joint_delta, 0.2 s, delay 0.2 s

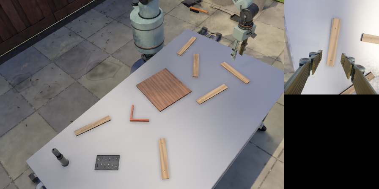R joints 63 44 93 0 43 15, 406 -745 172, -1 0 -100, -98 -21 1, 64. Torso joints 121. Base. Camera -580 -1758 1404, 15 61 -78, 93 -36 -10

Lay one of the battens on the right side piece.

R499501505500491501500 T453 B500500500
